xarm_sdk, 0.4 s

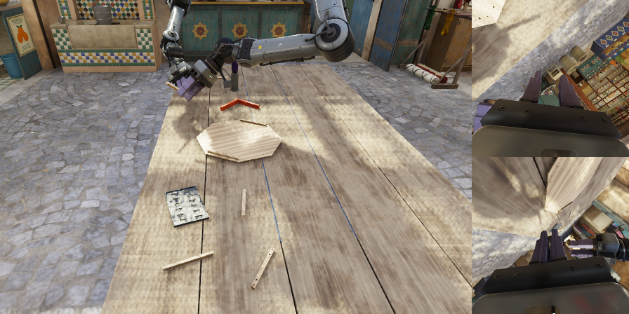R 279 -127 137, 44 72 -54, -45 69 57, 9. L 395 -4 193, 62 -42 -66, 76 13 63, 36. Base. Camera 1108 771 595, -67 -51 -54, -61 79 1
right.set_servo_cartesian([279.2, -126.5, 137.2, 133.5, 38.7, 179.4])
right.set_gripper_position(78)
left.set_servo_cartesian([395.0, -4.0, 193.5, 136.4, 23.3, 78.7])
left.set_gripper_position(321)
base.move(0.0, 0.0, 0.0)

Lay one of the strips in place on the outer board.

right.set_servo_cartesian([259.1, -123.7, 144.7, 124.7, 23.6, 178.1])
right.set_gripper_position(0)
left.set_servo_cartesian([374.5, -23.1, 199.1, 132.2, 16.7, 61.7])
base.move(-0.2, 0.0, 0.0)
